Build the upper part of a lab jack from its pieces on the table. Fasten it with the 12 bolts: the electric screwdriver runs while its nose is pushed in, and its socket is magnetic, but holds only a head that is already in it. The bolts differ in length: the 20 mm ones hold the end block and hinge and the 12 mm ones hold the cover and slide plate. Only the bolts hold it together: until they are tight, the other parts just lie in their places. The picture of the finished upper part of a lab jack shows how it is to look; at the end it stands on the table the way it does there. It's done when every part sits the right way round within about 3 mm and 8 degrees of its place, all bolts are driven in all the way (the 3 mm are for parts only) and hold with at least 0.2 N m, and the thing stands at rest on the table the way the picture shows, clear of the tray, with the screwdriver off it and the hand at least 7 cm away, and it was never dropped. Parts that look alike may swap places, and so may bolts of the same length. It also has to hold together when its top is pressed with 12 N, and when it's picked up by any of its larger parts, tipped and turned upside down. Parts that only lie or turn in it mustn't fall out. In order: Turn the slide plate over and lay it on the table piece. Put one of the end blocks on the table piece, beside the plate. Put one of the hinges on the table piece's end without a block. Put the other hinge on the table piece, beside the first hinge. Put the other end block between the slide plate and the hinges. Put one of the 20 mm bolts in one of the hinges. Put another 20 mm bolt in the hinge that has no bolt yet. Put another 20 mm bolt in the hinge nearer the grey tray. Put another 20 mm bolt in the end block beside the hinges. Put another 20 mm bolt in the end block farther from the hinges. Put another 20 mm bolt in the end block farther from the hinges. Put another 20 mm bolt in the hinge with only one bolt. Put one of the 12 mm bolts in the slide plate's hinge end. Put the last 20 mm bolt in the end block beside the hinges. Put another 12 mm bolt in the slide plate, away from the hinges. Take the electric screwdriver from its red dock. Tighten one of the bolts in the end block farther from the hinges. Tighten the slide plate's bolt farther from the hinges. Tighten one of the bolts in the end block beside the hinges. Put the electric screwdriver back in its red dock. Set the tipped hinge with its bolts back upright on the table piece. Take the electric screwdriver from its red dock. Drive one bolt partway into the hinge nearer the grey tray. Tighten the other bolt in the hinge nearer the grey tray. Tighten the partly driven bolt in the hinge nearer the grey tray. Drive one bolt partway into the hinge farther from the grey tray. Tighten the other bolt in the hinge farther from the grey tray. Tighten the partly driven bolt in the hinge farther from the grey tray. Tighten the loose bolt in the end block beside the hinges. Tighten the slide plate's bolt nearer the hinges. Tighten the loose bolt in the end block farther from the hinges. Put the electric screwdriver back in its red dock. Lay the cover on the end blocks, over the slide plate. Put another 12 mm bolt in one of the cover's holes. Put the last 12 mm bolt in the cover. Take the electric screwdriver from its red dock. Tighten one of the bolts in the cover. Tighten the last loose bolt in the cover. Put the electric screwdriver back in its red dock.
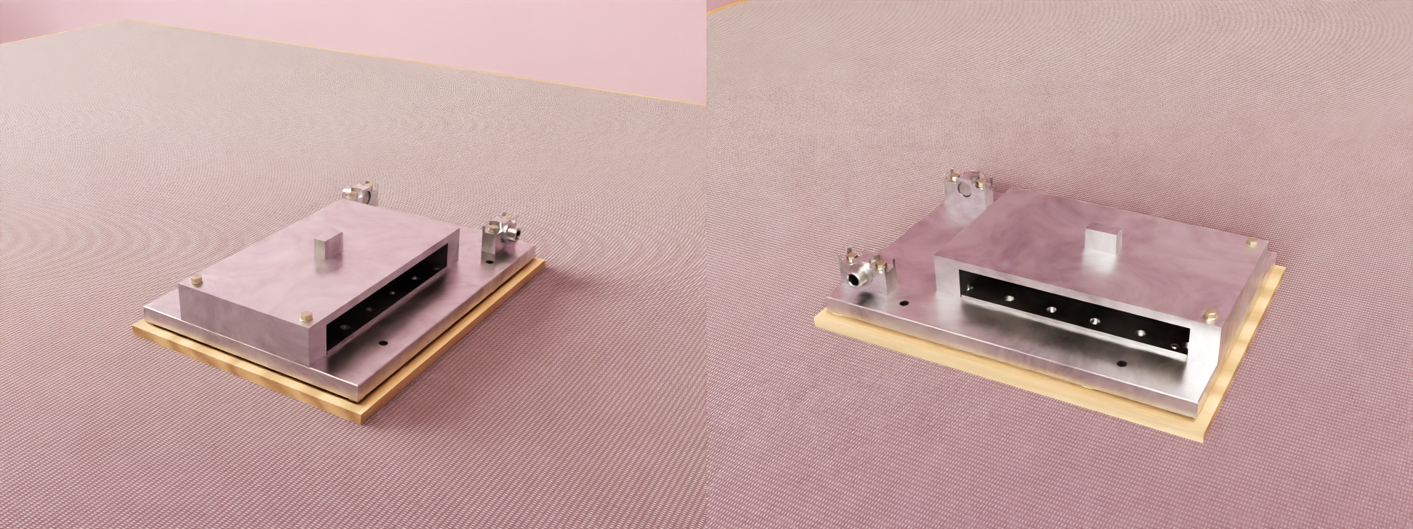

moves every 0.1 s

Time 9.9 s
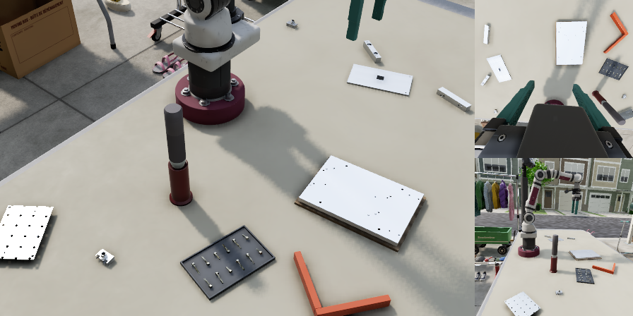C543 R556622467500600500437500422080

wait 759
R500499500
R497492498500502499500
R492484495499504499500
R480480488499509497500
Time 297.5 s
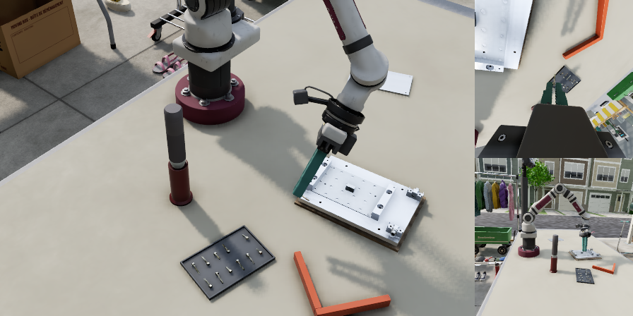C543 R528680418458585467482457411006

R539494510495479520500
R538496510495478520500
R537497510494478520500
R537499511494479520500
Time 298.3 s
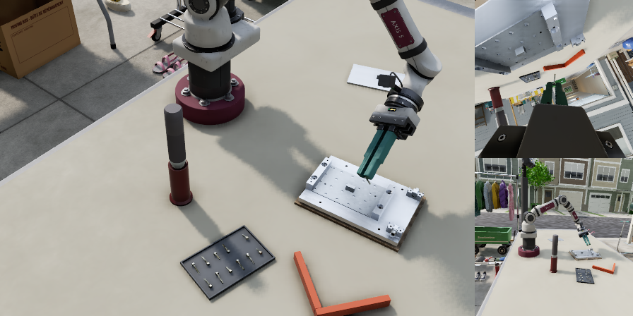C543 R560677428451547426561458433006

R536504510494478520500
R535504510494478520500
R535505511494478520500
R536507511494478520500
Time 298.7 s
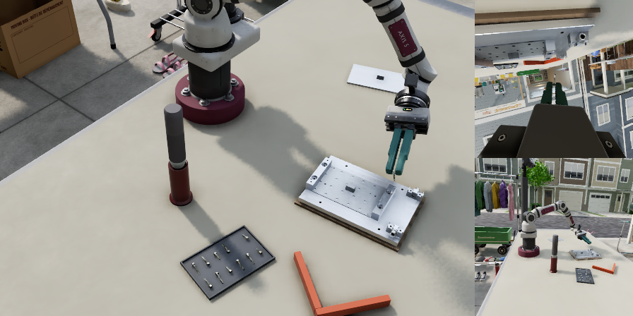C543 R577679433469525408590478463006

R536510510495479520500
R529515508496483516500
R520518504497488511500
R510517501499493506500
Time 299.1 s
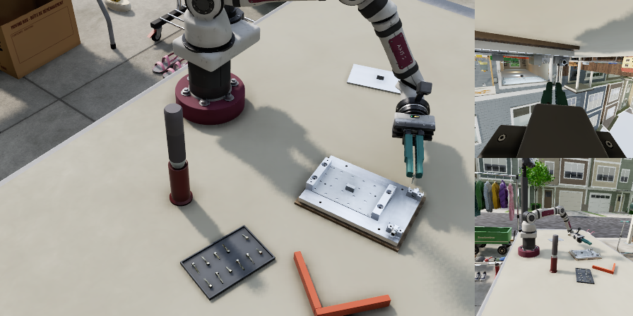C543 R588685436485514402599496484006

R503514500
R501509500
hold
hold
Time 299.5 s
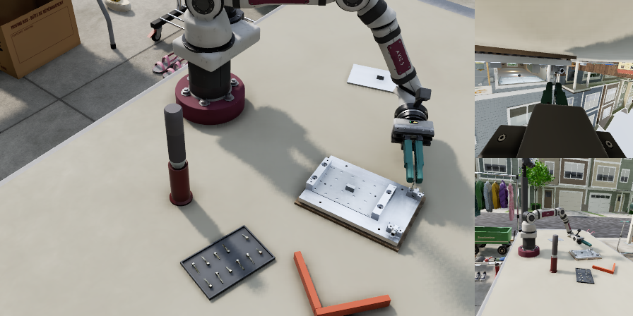C543 R588688436486515402599497486006

hold
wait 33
R500501500
R500502500
R499503500
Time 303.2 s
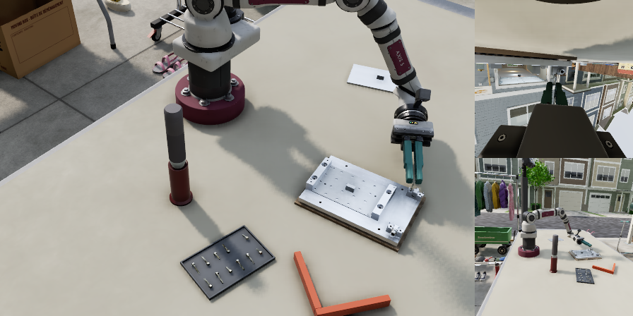C543 R588689436486515402599497485006

R500503500
R500502500
R500502500
R500502500
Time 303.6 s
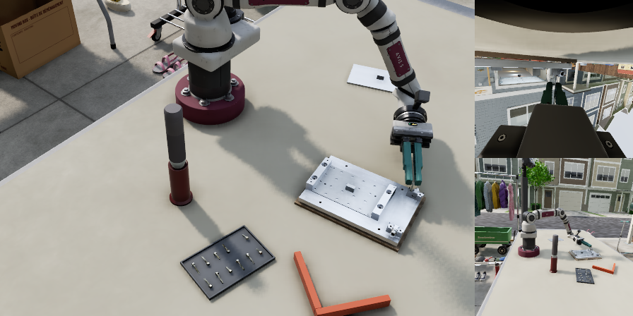C543 R588690436486515402599497485006

R500503500
R500504500
R500505500
R500505500
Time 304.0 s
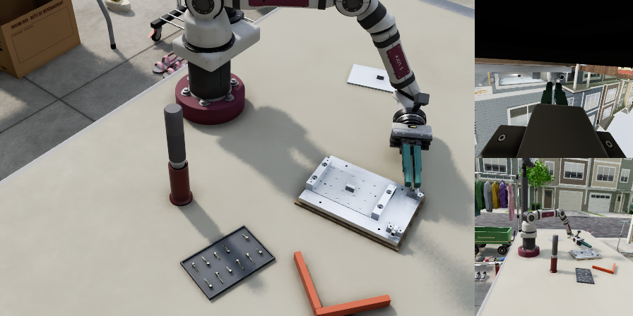C543 R588692436486515402599497485006

R500505500
hold
hold
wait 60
R500500500500500500514
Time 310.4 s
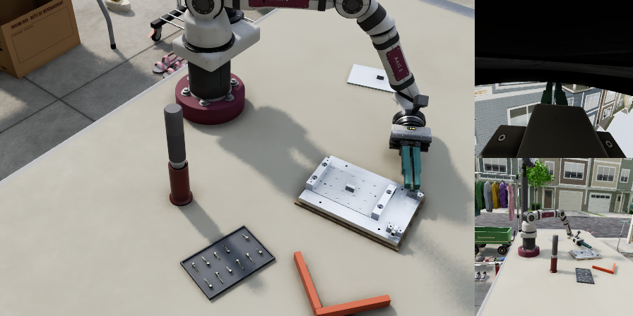C543 R588692436486515402599497485006

R500500500500500500506
hold
hold
R500499500
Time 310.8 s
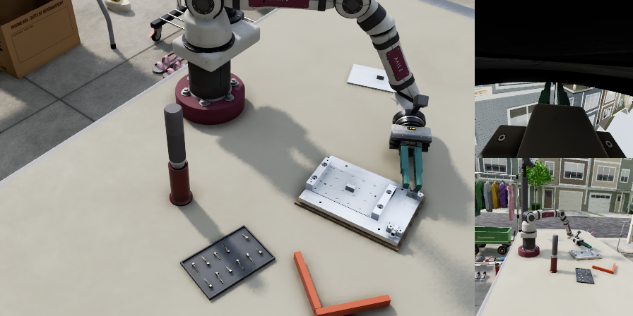C543 R588692436486515402599497485012

R500493500
R499487500500501499500
R491482497501506494500
R481481492503512489500
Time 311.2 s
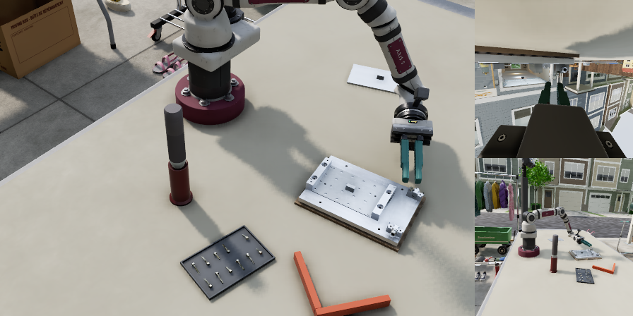C543 R586687435482517403598492480012

R473485489504517484500
R469490488504521481500
R467494486505522479500
R466495485505523479500
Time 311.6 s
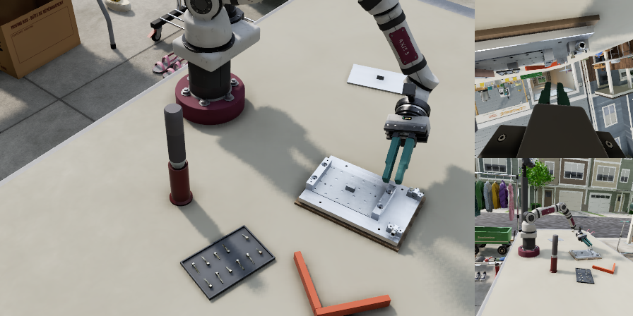C543 R573683430462531413582469453012

R465496485505523479500
R465497486505523479500
R465498485505523479500
R464498485505523479500
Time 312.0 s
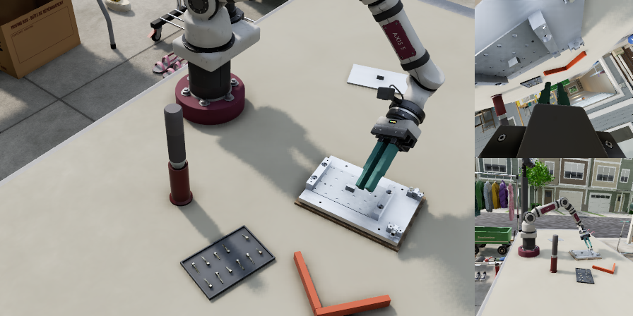C543 R558682423449551431550453428012

R465498485505522479500
R465499485505522479500
R465501486505522480500
R465502487505522480500
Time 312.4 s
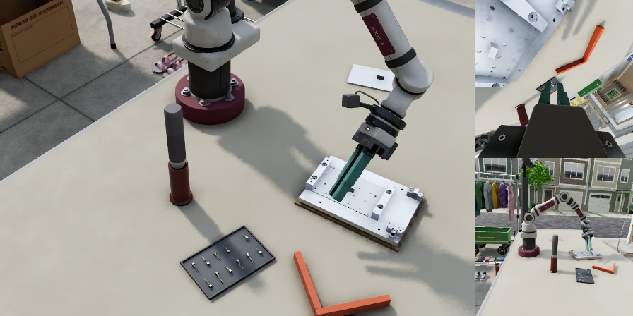C543 R543682417449571452510449414012

R465503486505522479500
R465504485505522479500
R465505486505522480500
R466506486505522480500
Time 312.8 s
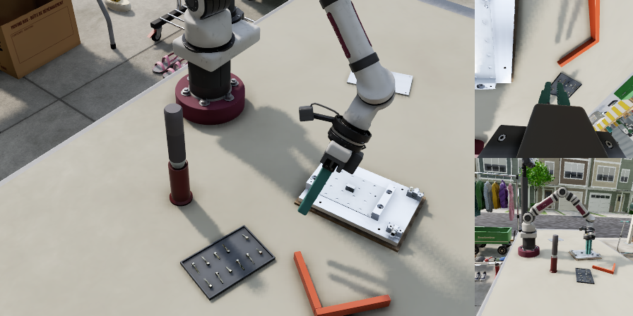C543 R528684411461588473467459415012

R467507486505522479500
R468508486505521479500
R467511486505521479500
R466514486505521480500
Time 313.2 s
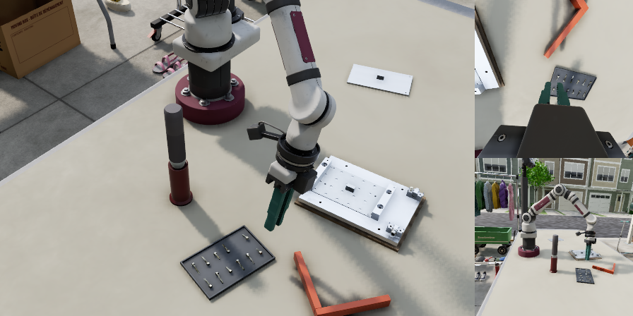C543 R514689405484598489433481428012

R469521487504520482500
R474527489503517484500
R482526493502511490500
R491520497501505495500
